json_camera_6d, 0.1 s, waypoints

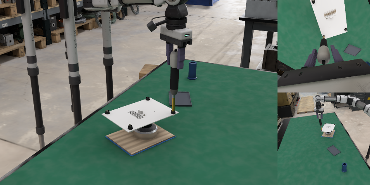R 121 -98 1179, 2 92 40, -53 -33 78, 46. Base. Camera 670, -1 -92 -40
{"arm": {"position": [0.121, -0.098, 1.179], "rotation": [-0.845, 0.228, -0.484, -0.534, -0.332, 0.777], "gripper": 0.046}, "base": [0.000, 0.000, 0.000]}

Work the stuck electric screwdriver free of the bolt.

{"arm": {"position": [0.121, -0.098, 1.179], "rotation": [-0.845, 0.220, -0.487, -0.534, -0.339, 0.774], "gripper": 0.006}, "base": [0.000, 0.000, 0.000]}
